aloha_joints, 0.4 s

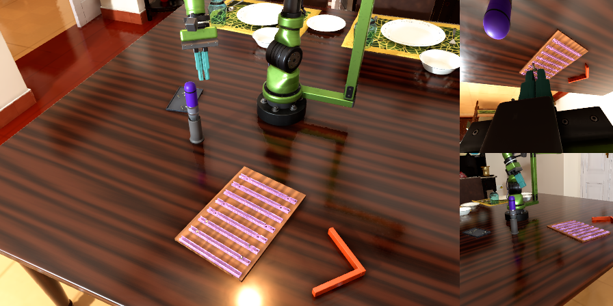R joints 26 -12 -17 118 -1 81 74, 267 -141 268, 36 24 -90, -54 84 1, 5. Camera 1064 321 819, -66 -33 -68, -41 91 -4
[0.455, -0.214, -0.291, 2.059, -0.011, 1.420, 1.297, 0.06]

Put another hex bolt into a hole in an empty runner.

[0.339, -0.115, -0.229, 2.054, 0.269, 1.339, 1.167, 0.05]
